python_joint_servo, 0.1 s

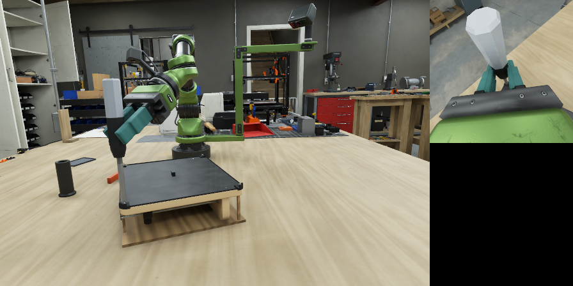R joints -6 40 1 72 -76 45 -107, 663 -46 224, 68 -48 -55, -58 -82 0, 28. Camera 1141 149 301, -98 -4 -20, -3 100 -3
arm.servo_j([-0.103, 0.696, 0.016, 1.264, -1.330, 0.779, -1.869])
arm.gripper.move(0.028)

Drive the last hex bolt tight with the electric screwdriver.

arm.servo_j([-0.098, 0.698, 0.022, 1.266, -1.320, 0.779, -1.877])
arm.gripper.move(0.000)
